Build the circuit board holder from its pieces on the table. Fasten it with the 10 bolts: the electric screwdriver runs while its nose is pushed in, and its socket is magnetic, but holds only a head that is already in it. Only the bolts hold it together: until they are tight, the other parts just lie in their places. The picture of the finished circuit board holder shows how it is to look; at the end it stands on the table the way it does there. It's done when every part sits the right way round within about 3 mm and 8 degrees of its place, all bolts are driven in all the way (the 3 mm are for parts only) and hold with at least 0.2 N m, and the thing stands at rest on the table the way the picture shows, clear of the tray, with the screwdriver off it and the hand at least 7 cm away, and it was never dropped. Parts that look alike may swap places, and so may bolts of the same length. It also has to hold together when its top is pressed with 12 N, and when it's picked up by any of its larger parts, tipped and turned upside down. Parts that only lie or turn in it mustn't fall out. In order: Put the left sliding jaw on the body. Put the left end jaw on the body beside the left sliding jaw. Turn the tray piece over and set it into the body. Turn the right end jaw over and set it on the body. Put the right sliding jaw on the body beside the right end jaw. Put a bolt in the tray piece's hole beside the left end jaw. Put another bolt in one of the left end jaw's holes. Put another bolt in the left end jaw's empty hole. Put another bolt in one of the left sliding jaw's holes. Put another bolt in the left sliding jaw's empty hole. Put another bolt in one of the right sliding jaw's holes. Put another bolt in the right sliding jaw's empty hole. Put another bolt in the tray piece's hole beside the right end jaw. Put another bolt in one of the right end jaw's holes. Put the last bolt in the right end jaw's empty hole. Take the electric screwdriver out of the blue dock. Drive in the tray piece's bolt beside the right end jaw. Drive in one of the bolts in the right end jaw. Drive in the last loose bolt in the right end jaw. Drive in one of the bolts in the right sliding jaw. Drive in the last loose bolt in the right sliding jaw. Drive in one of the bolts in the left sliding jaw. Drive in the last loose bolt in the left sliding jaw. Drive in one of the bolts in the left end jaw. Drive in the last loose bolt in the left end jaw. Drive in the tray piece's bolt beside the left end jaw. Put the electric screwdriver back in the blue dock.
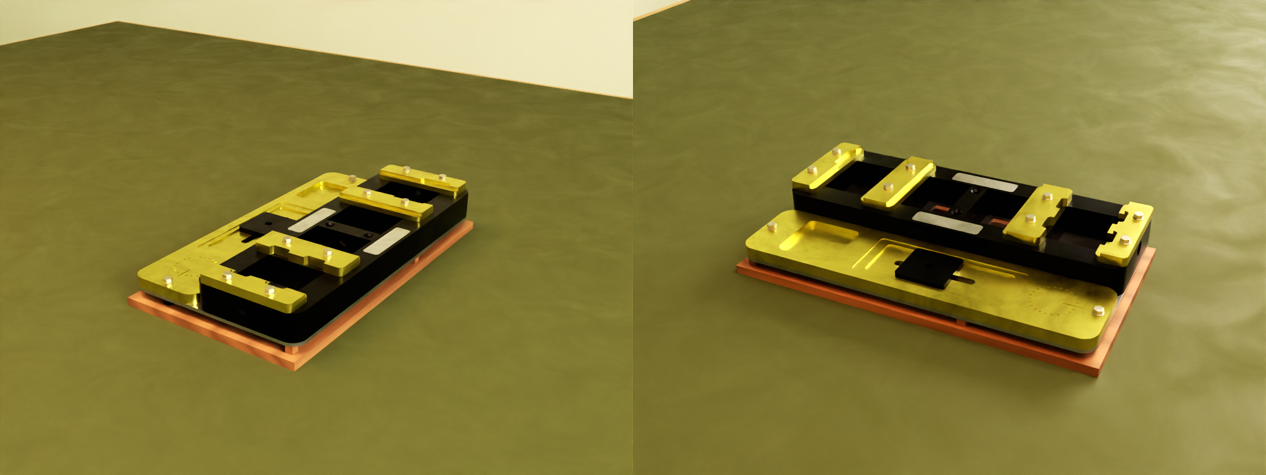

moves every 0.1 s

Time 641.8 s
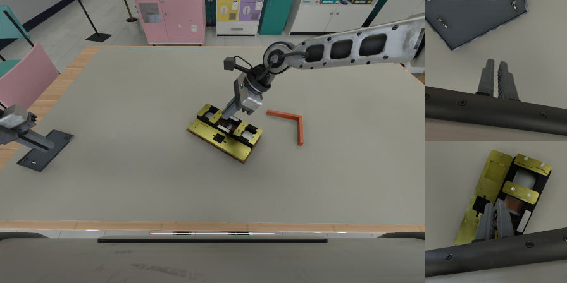C556 R511595335449586499499500600006e595520299 L372603307517599501575486565008e371529237 E500557

R540507502500500496500 L461506486495461511500
R532508501500500497500 L465506488496463510500
R518510500500500498500 L473505491498470508500
R507511500 L481503494499480506500
R502509500500500499500 L490501497500491503500
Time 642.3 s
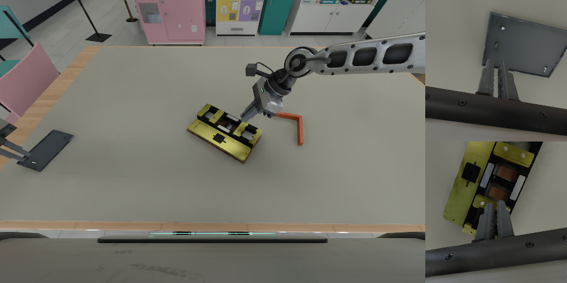C556 R525599336453588499499500600006e602522294 L356606301501600500526500597008e371528234 E500557

R500505500
R500502500 L500500500500500500500
R500501500
hold
hold
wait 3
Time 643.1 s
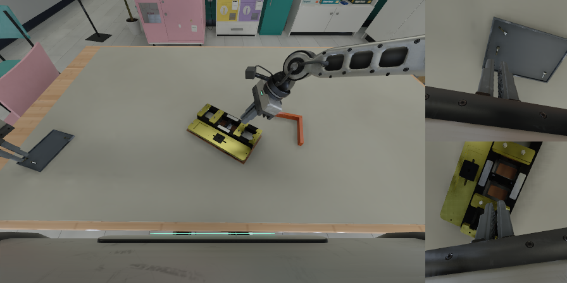C556 R525601336454589499499500600006e601522294 L355606301500600500524500597008e371528234 E500557

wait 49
L500502500
R500503500 L501508501500498500500
R499505500 L501515501500497500500
R499505500 L500517501500497500500
R500504500 L500516500500497500500
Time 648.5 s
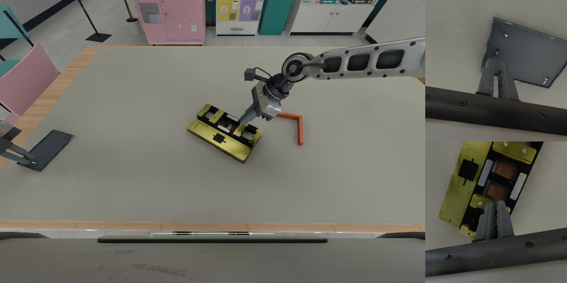C556 R525602336454589499499500600006e601523295 L355611301500600500521500598008e371529236 E500557

R501503501 L500513500
R500502501 L500511500
R500502500 L500507500
R500502500 L500505500
L500503500
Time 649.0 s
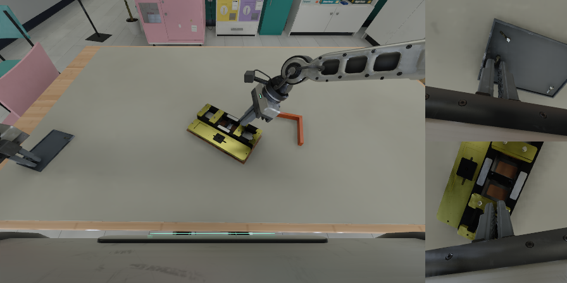C556 R525604336454589499499500600006e601524295 L355616301500600500519500598008e371531237 E500557

L500502500
R499500500 L500502500
L500502499
R499501499 L500502499
R500501498
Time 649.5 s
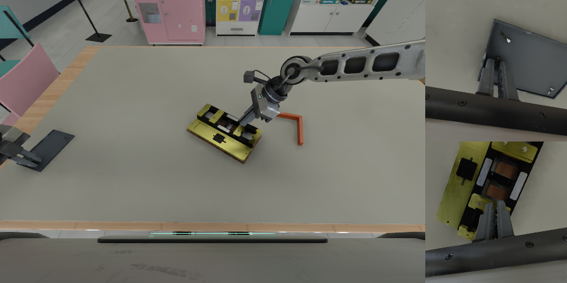C556 R525604336454589499499500600006e600524295 L355617301500600501519499598008e371531238 E500557

R500501499
R500501501
hold
hold
hold
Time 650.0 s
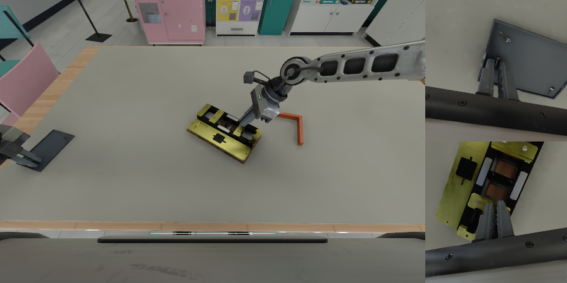C556 R525604336454589499499500600006e600524295 L355617301500600501519499598008e371531238 E500557

R500500500
hold
hold
hold
hold
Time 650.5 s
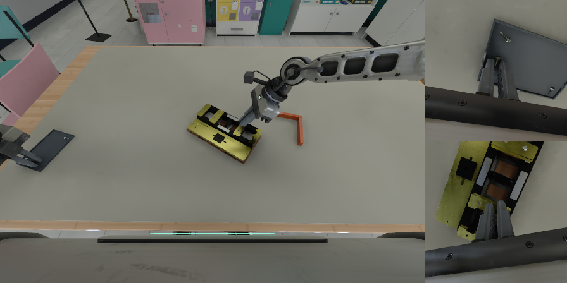C556 R525604336454589499499500600006e600524295 L355617301500600501519499598008e371531238 E500557

hold
hold
hold
hold
hold
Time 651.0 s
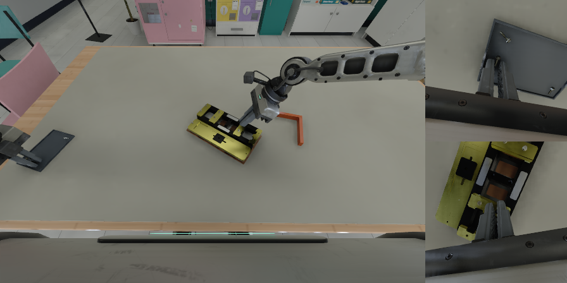C556 R525604336454589499499500600006e600524295 L355617301500600501519499598008e371531238 E500557

hold
hold
hold
hold
R500501500500500500505 L500502499500500500497
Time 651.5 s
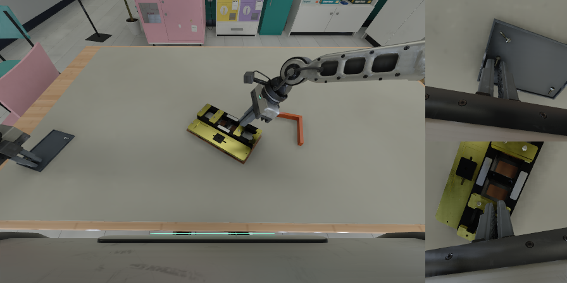C556 R525604336454589499499500600006e600524295 L355617301500600501519499598008e371531238 E500557

R500502500
R500504500 L500502501500500500497
hold
R500502500
L501502501500500500505
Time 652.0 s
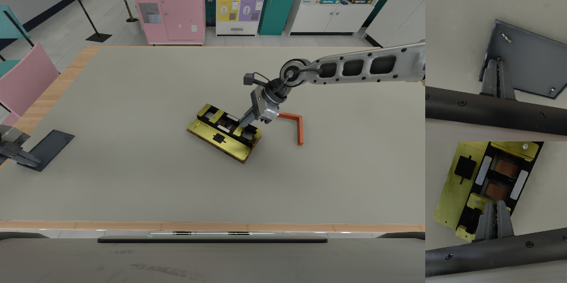C556 R525606336454589499499500600006e600525295 L355617301500600500519500598002e371531238 E500557

R500501500500500500515
R500501500500500500506
R500500500500500500495
hold
R500500500500500500496 L500498500
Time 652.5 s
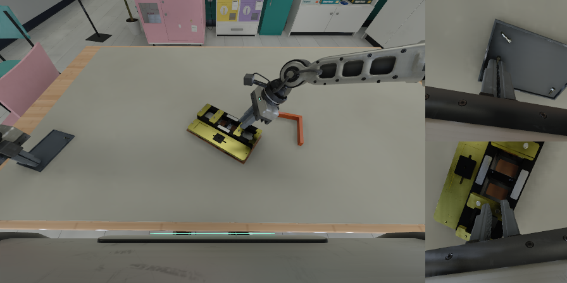C556 R525606336453589499499500600016e600525295 L355617301500600500519500598002e371531238 E500557

L500487500
R499496500 L503476502501504499500
R498487500 L513472505501513497500
R491481500 L524477509501523494500
R476482499500500502500 L533486513502533491500
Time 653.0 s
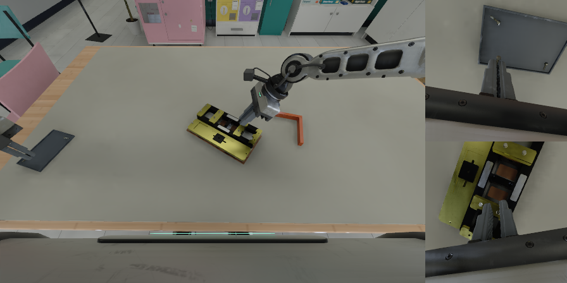C556 R523601336453589500499500600012e600523295 L360606303504600501537497593002e371528235 E500557

R462486498500500503500 L539493515503540489500
R454489498500500504500 L542495514505543489500
R452490498500500504500 L543493515508543488500
R452492497500500505500 L542493515510542488500
R452494497500500505500 L542494516512542488500e502504514
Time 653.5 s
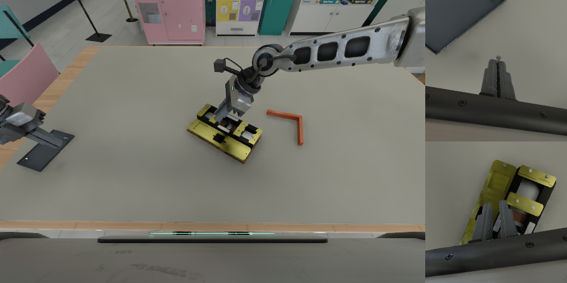C556 R502595334448586499499500600012e587521303 L380603310524597501586479547002e371531241 E500557

R452494497500500504500 L542494515513542489500
R452494497500500504500 L542495514515541489500
R453494498500500505500 L542495513517540489500
R453493499500500505500 L543493514519539488500e503505515
R453493498500500504500 L543493515520538488500
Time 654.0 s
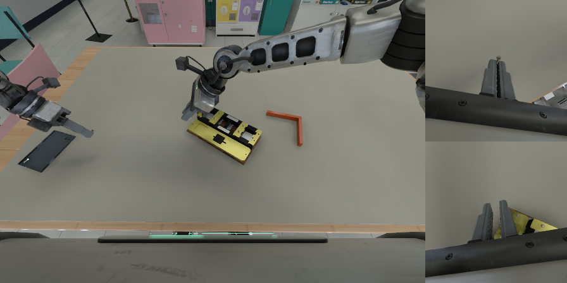C556 R477593333441581499499500600012e569523308 L403601318544590501585459468002e373536248 E500557

R453493498500500504500 L542493515522537489500
R453492499500500505500 L542494514524537489500
R454493499501500505500 L542493515525536488500
R456493499501500504500 L542493515526534488500
R461494499500500503500 L539492514525530489500
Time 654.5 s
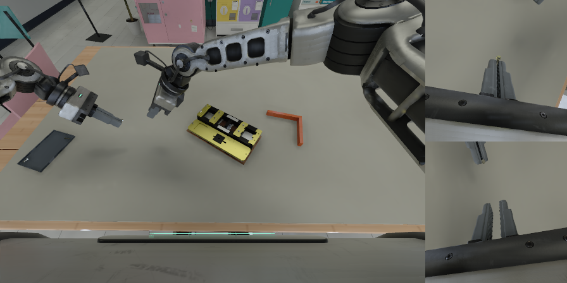C556 R449589331435576499498500600012e550525309 L428596328564577501527479406002e376541258 E500557

R471496499500500503500 L530493510521523492500
R482498499 L520496506515515495500
R492499500 L509498503507507497500
L502500501502502499500
L500500500
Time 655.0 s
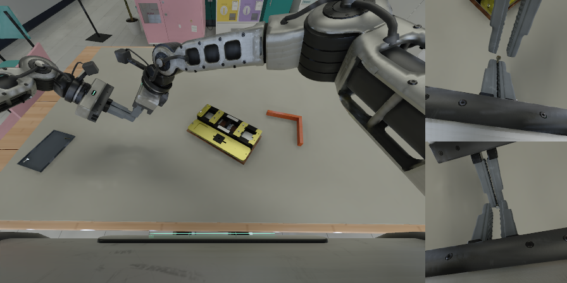C556 R440587331433574499498500600012e542527308 L437594331571571501502500400002e378544262 E500557

hold
hold
hold
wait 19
R498502500
R495505500
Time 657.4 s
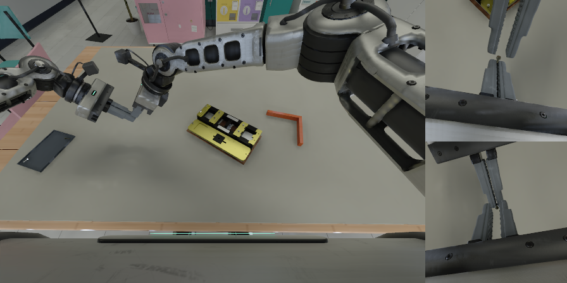C556 R440588331433574499498500600012e542527308 L437594331571571501502500400002e378544262 E500557

R493507500
R494506500
R496504500
R499502500
hold
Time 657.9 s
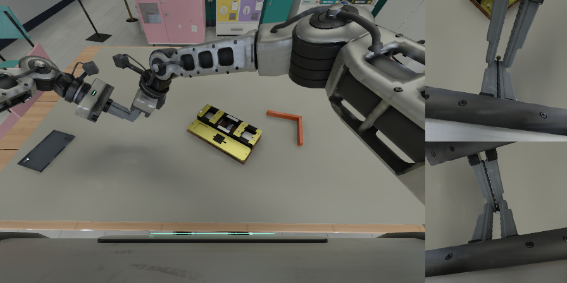C556 R438590331433574499498500600012e540530308 L437594331571571501502500400002e378544262 E500557

hold
hold
R500500500500500500488
hold
hold
hold
hold
hold
hold
R500500500
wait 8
L500500500500500500515
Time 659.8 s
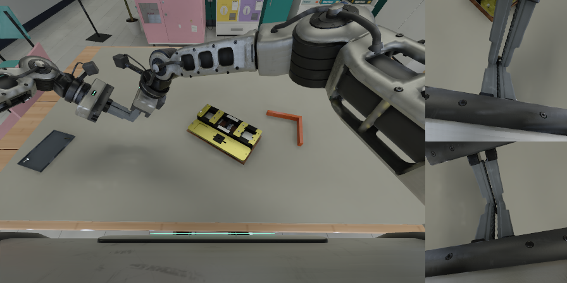C556 R438590331433574499498500600006e540530308 L437594331571571501502500400002e378544262 E500557

L500500500500500500507
R503499500 L497498500500500500496
R512496498501500499500 L489494498500500501500
R523495496501499497500 L478492496498498503500
R536499492502496494500 L466497492496495508500
